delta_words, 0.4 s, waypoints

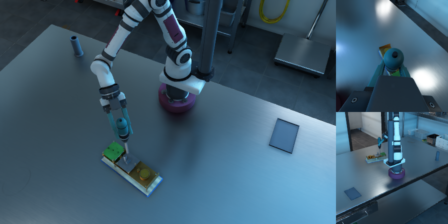R -156 921 560, 26 76 -59, -92 0 -40, 37. Camera 1128, 0 82 58, 100 0 0

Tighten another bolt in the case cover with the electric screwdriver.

R right 6 up 16 near 10 tipaway 0 close 37
